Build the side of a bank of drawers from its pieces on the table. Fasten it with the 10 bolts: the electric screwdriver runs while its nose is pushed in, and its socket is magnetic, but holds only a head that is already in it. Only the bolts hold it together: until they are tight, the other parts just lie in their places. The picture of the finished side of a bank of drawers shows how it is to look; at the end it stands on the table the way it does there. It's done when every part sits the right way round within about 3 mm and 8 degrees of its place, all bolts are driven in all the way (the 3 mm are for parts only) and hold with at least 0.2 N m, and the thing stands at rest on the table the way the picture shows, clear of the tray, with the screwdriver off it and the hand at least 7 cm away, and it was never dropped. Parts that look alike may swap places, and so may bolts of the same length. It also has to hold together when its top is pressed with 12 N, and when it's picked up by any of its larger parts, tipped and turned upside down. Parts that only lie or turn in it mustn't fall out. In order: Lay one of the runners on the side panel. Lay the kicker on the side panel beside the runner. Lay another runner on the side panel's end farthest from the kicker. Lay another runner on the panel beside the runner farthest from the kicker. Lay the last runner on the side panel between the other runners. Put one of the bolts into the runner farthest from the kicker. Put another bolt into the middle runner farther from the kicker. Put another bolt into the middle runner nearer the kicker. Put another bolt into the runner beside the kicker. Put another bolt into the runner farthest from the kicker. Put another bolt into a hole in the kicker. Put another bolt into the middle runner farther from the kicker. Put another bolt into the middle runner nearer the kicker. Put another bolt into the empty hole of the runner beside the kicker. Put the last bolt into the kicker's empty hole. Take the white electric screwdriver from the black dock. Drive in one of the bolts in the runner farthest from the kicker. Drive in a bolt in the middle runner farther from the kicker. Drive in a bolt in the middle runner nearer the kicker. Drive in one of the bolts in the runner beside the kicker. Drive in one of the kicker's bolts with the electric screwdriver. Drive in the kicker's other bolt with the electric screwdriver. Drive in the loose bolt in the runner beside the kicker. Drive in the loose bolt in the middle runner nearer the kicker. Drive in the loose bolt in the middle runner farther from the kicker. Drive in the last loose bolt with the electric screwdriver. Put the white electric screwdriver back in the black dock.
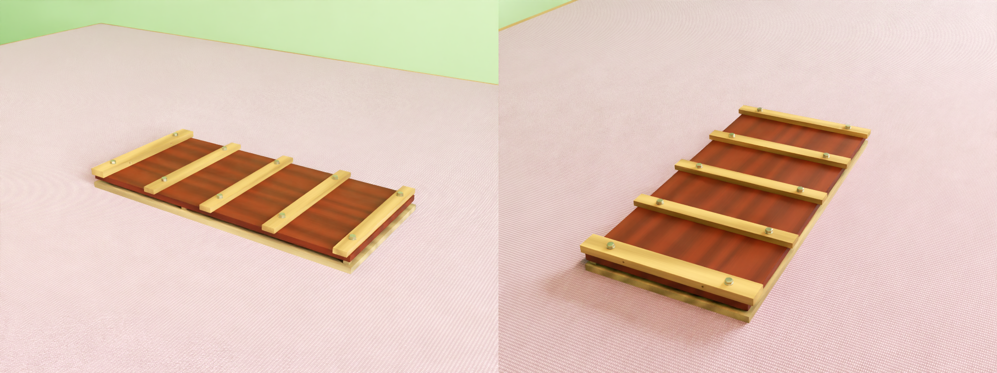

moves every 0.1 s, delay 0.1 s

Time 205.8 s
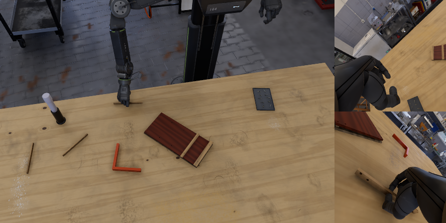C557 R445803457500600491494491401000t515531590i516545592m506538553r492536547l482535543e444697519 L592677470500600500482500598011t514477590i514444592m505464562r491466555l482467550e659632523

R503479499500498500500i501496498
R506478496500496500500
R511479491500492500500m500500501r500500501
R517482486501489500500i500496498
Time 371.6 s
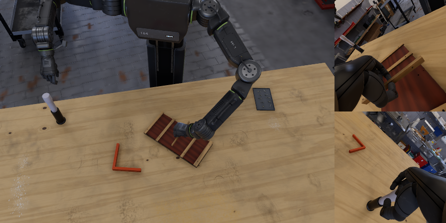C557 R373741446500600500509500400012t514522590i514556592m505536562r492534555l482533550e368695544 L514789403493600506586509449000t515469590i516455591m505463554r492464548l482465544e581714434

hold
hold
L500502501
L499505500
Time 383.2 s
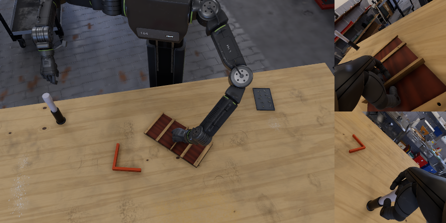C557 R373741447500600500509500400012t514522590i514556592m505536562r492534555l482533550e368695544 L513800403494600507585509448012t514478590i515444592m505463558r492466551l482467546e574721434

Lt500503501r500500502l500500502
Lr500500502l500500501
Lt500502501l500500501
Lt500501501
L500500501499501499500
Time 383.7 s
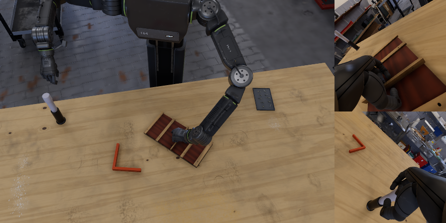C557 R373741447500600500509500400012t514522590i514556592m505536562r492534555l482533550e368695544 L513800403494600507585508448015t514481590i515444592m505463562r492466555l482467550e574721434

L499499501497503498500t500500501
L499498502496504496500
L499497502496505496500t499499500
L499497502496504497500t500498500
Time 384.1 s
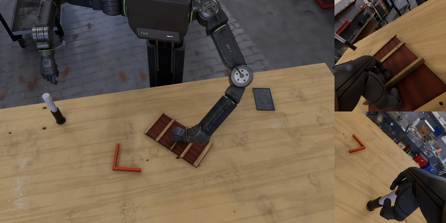C557 R373741446500600500509500400012t514522590i514556592m505536562r492534555l482533550e368695544 L513800403498600503584504445015t514481591i515444592m505463562r492466556l482467550e574720433

L498497501497503498500t500497499
L499498502
L498499502
L498500503
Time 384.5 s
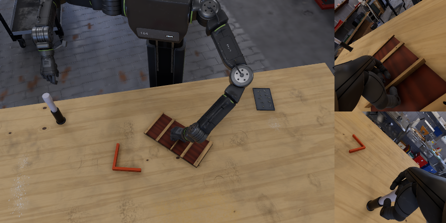C557 R373741446500600500509500400012t514522590i514556592m505536562r492534555l482533550e368695544 L512799403500600500582500442012t514478590i515444592m505463562r492466556l482467550e574718433

L497500503
L497499503
L497499503500501500500
L498499503e497497497
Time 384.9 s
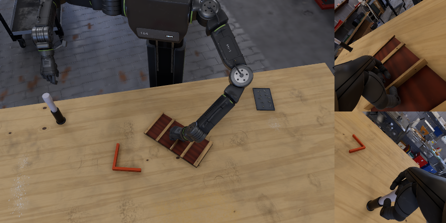C557 R373741446500600500509500400012t514522590i514556592m505536562r492534555l482533550e368695544 L511799404500600500582500442012t514478590i515444592m505463562r492466556l482467550e574719433

L499500502
L500501501
L501502500500499500500
L502502501
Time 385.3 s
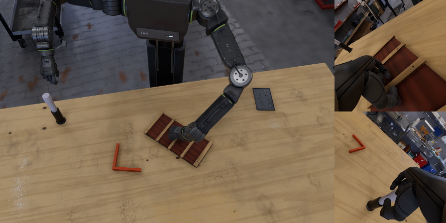C557 R373741446500600500509500400012t514522590i514556592m505536562r492534555l482533550e368695544 L510799404501600500581500442012t514478590i515444592m505463562r492466556l482467550e573718432

hold
hold
L500500501
hold
L500500502
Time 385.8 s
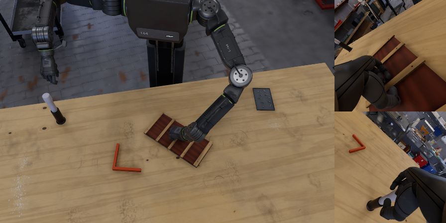C557 R373741446500600500509500400012t514522590i514556592m505536562r492534555l482533550e368695544 L510800404501600501582500442012t514478590i515444592m505463562r492466556l482467550e573718432

L500499502
L499499502
hold
hold
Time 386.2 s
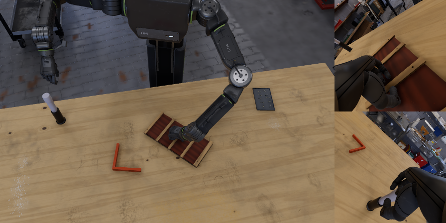C557 R373741446500600500509500400012t514522590i514556592m505536562r492534555l482533550e368695544 L510800405501600501582500442012t514478590i515444592m505463562r492466556l482467550e573718432

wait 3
L502500501
hold
L502499500
L502499500
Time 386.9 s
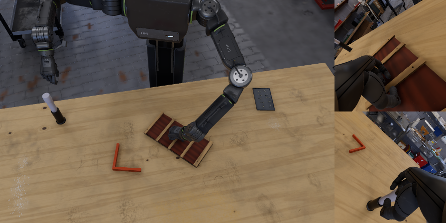C557 R373741446500600500509500400012t514522590i514556592m505536562r492534555l482533550e368695544 L510800405501600501582500442012t514478590i515444592m505463562r492466556l482467550e573718432

hold
hold
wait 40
L502499503
L504499506
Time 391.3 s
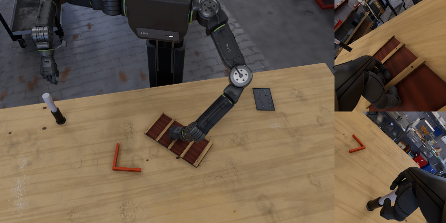C557 R373741446500600500509500400012t514522590i514556592m505536562r492534555l482533550e368695544 L510800405501600501582500442012t514478590i515444592m505463562r492466556l482467550e573718432

L508499511
L512499515
L514500517
L514500518
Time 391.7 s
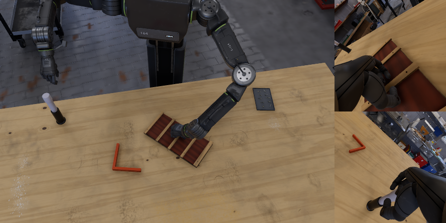C557 R373741446500600500509500400012t514522590i514556592m505536562r492534555l482533550e368695544 L513800408501600500582500442012t514478590i515444592m505463562r492466556l482467550e577718434

L512501516
L510501513
L507500509
hold
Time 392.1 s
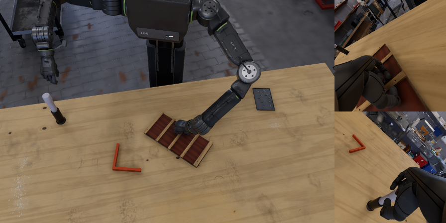C557 R373741446500600500509500400012t514522590i514556592m505536562r492534555l482533550e368695544 L517800414501600500582500442012t514478590i515444592m505463562r492466556l482467550e582717437

hold
L500500501
L499500501
L499500502
hold
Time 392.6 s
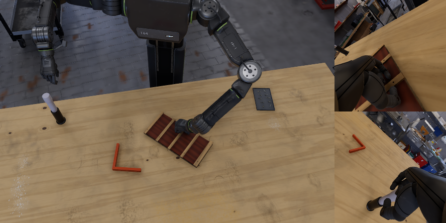C557 R373741446500600500509500400012t514522590i514556592m505536562r492534555l482533550e368695544 L517800414501600501582500442012t514478590i515444592m505463562r492466556l482467550e583717437

L500499502
L500499501
hold
hold
L501500500
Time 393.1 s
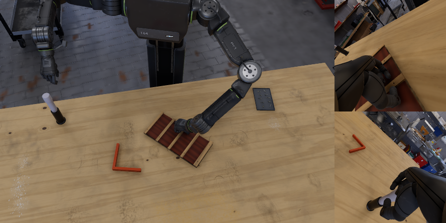C557 R373741446500600500509500400012t514522590i514556592m505536562r492534555l482533550e368695544 L517800415501600501582500442012t514478590i515444592m505463562r492466556l482467550e583717437

L502500500
L502500500
L502499500
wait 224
L500497501
L500493501i500502499
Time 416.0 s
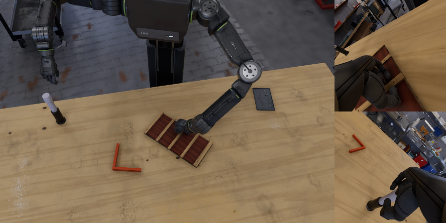C557 R373741446500600500509500400012t514522590i514556592m505536562r492534555l482533550e368695544 L517800414501600501582500442012t514478590i515444592m505463562r492466556l482467550e583717437

L502488502501500499500t500496500i500505499
L504483505503500498500i500504500e504488497
L507482508506499495500i500501500
L510483510509498493500t500499499i500502499r500500499l500500499
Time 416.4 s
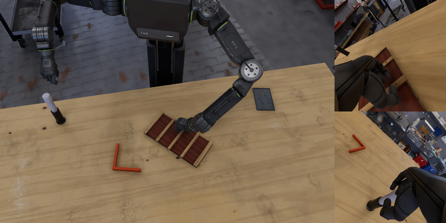C557 R373741446500600500509500400012t514522590i514556592m505536562r492534555l482533550e368695544 L518796415502600502582500442007t514475590i515447591m505463562r492466556l482467550e584715437

L514487511512498492500t501498498i501504498m500500497r500500497l500500498
L515490511513498492500
L515494510512498493500t500498499m500500497r500500498l501500498
L513497508510499494500t500498500i500502500m500500497r500500498l501500498
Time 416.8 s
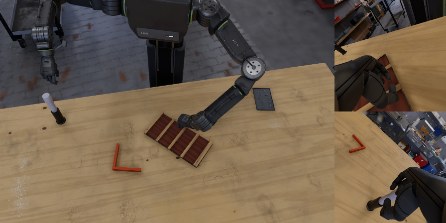C557 R373741446500600500509500400012t514522590i514556592m505536562r492534555l482533550e368695544 L522791419510598514583499444003t515472589i516450590m505463560r492466553l482467548e585711436

L509499505t499501502i499497502m500500503r500500502l500500501
L504500503503500498500i499497502m500501503r500500502l499500503
Lm500501503
L501500501m500500502r500500502
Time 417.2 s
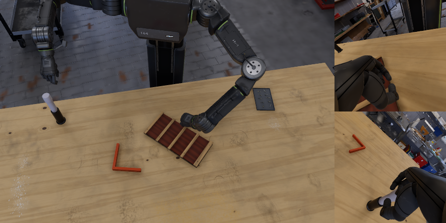C557 R373741446500600500509500400012t514522590i514556592m505536562r492534555l482533550e368695544 L525790421515596523584500445004t514472590i515449591m505464561r492466554l482467549e585711436

hold
L501499500
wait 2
B500501501
B499507505
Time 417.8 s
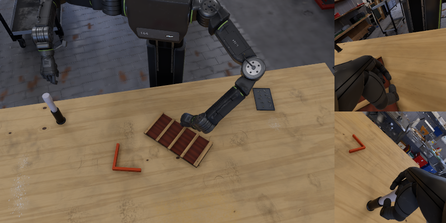C557 R373741446500600500509500400012t514522590i514556592m505536562r492534555l482533550e368695544 L526790421516596524584500445005t514473590i515448592m505464562r492466556l482467550e585711436

L501500501 B497518512
B494530521
B492541529
B490550536
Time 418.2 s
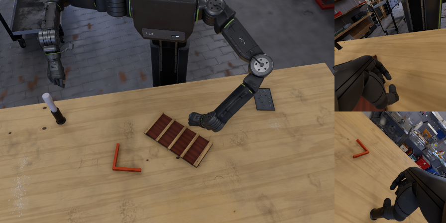C557 R385741441500600500514500401012t514522590i514556592m505536562r492534555l482533550e374695540 L539790423515596524586499449005t514473590i515448592m505464562r492466556l482467550e595711440

B488557540
B486562544
B486564546
B486564546
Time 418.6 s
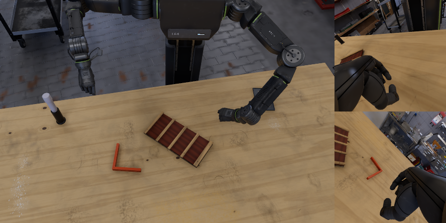C557 R422741430500600500526500403012t514522590i514556592m505536562r492534555l482533550e397695527 L576791431512596526592500460005t514473590i515448592m505464562r492466556l482467550e628711454

B487561544
B488557540
B490550535
B492540529
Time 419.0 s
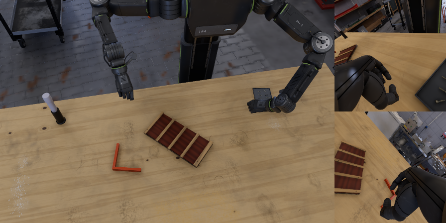C557 R461741424500600500538500407012t514522590i514556592m505536562r492534555l482533550e424695517 L614791444508596527596500472005t514473590i515448592m505464562r492466556l482467550e662711474

B494529522
B497518513
hold
hold
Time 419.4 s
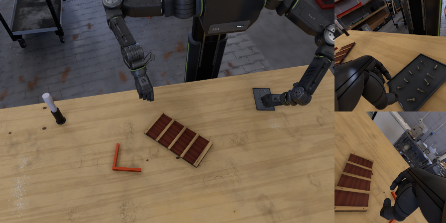C557 R477741423500600500543500410012t514522590i514556592m505536562r492534555l482533550e438695512 L629791451506596527597500477005t514473590i515448592m505464562r492466556l482467550e679711486

hold
hold
hold
hold
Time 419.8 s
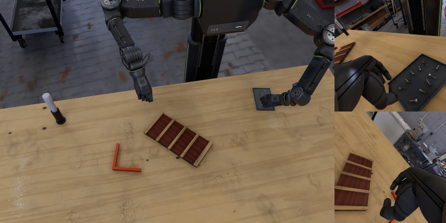C557 R476741423500600500543500410012t514522590i514556592m505536562r492534555l482533550e438695512 L628790451507596528597500477005t514473590i515448592m505464562r492466556l482467550e679711486

hold
hold
hold
hold
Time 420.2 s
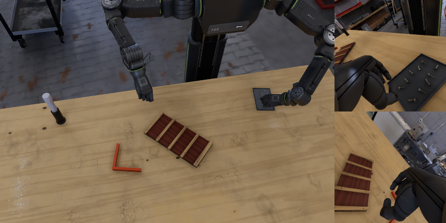C557 R476741423500600500543500410012t514522590i514556592m505536562r492534555l482533550e438695512 L628791451507596528597500477005t514473590i515448592m505464562r492466556l482467550e679711486

hold
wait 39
L500501501
L500505503
L500510504
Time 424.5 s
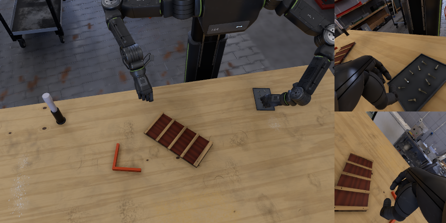C557 R476741423500600500543500410012t514522590i514556592m505536562r492534555l482533550e438695512 L628791451507596528597500477005t514473590i515448592m505464562r492466556l482467550e679711486

L500516506
L499521507
L498524507
L499524506
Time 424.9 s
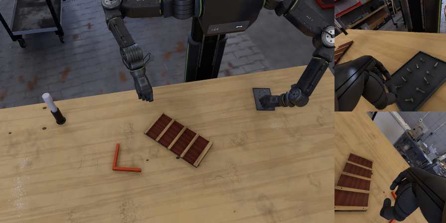C557 R476741423500600500543500410012t514522590i514556592m505536562r492534555l482533550e438695512 L628796452507596528597500477005t514473590i515448592m505464562r492466556l482467550e678714486

L499519505
L500514503
L500509501499500499500
L500506501
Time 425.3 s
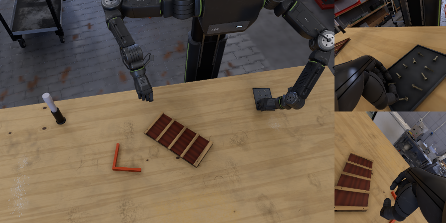C557 R476741423500600500543500410012t514522590i514556592m505536562r492534555l482533550e438695512 L627803454507596528597500477005t514473590i515448592m505464562r492466556l482467550e676718485

hold
L500503501t500497501i500503501
Lt500496501i500504501
hold
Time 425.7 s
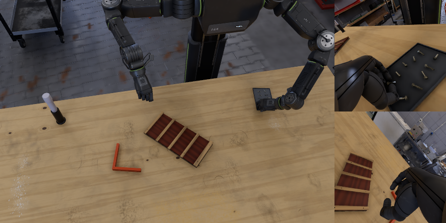C557 R476741423500600500543500410012t514522590i514556592m505536562r492534555l482533550e438695512 L627804454507596527597499477003t515472590i515449591m505464562r492466556l482467550e675719485

Lt499497501i500504501
Li500504501
Lt499498501i500504501
Lt499497500i500503500
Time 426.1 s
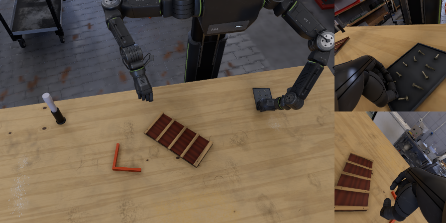C557 R476741423500600500543500410012t514522590i514556592m505536562r492534555l482533550e438695512 L627804454507596527597499477000t515468590i516454591m505464562r492466556l482467550e675719485

Lt500501500i500499500
Lt500499499i501502499m500500499r500500498l501500499
Li500502499m500500497l501500498
Lr500500497
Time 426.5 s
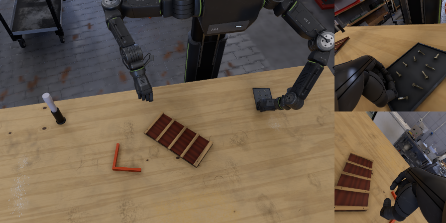C557 R476741423500600500543500410012t514522590i514556592m505536562r492534555l482533550e438695512 L627804454507596527597499477000t515467589i516456590m505464562r492466555l482467550e675719485

Lm500500497l500500498
Lm500500497r500500498l500500498
Lr500500498
Ll500499498
Lr500499498
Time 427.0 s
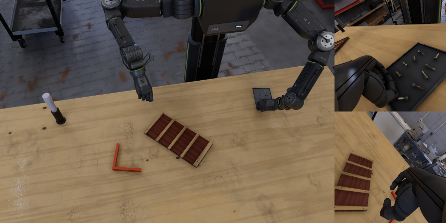C557 R476741423500600500543500410012t514522590i514556592m505536562r492534555l482533550e438695512 L627804454507596527597499477000t515468589i516456590m506464557r492466551l482466546e675719485

hold
L501500502
L501498502m500499499
L501495502i500501500
L501491502
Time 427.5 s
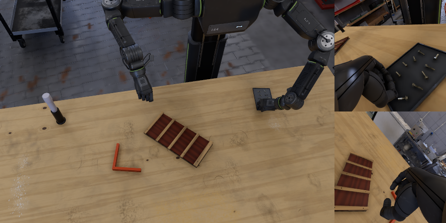C557 R476741423500600500543500410012t514522590i514556592m505536562r492534555l482533550e438695512 L627804454508596527597499477000t515468589i516456591m506463557r492465550l482466545e675719485

L500487502t500498500i500502500
L500484502e505490499
L500485501
L501487500t500497499i500503499
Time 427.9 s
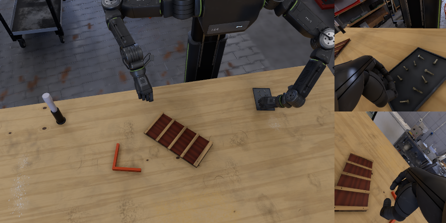C557 R476741423500600500543500410012t514522590i514556592m505536562r492534555l482533550e438695512 L627799454508596527597499477000t515468590i516457592m506463556r492465550l482466545e677716486

L501491500
hold
Li501503498
hold
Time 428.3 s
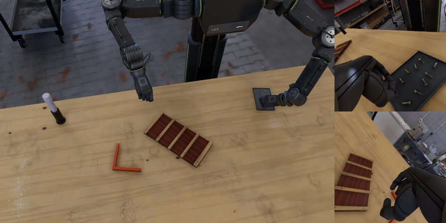C557 R476741423500600500543500410012t514522590i514556592m505536562r492534555l482533550e438695512 L627797454508596527597499477000t515467590i516457592m506463556r492465550l482466545e678714486

hold
hold
hold
hold
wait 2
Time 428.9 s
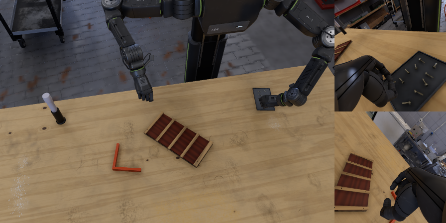C557 R476741423500600500543500410012t514522590i514556592m505536562r492534555l482533550e438695512 L627797454507596527597499477000t515467590i516457592m506463556r492465550l482466545e678714486

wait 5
Lt501497498
hold
hold
Lt501497499
hold
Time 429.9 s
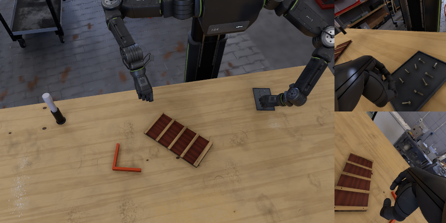C557 R476741423500600500543500410012t514522590i514556592m505536562r492534555l482533550e438695512 L627797454507596527597499477000t515467590i517457592m506463556r492465550l482466545e678714486

hold
hold
hold
hold
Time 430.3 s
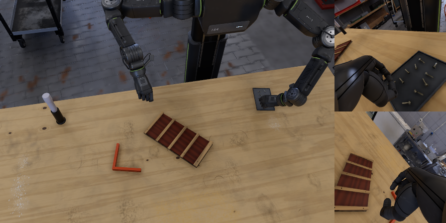C557 R476741423500600500543500410012t514522590i514556592m505536562r492534555l482533550e438695512 L627797454507596527597499477000t515467590i517457592m506463556r492465550l482466545e678714486

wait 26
R502500500500499500500 L499498501i500502499
R504502499500498500500 L499495502m500501501r500500501
R507504497500496500500 L495492503499500500500t500498499l500500501
R510507496500494500500 L491490506498500500500i500501499
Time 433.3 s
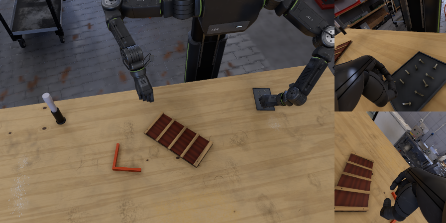C557 R477742422500600500544500410012t514522590i514556592m505536562r492534555l482533550e438695512 L627796454508596527597499477000t516467591i516457592m506463557r492465550l482466545e678714486

R513509495500492500500 L484491509496499500500m500500501
R515510494500491500500 L479494512495499501500r500500501
R516510493499490500500 L474497514493498501500m500500501l500501501
R516511493499490500500 L473500515493498500500
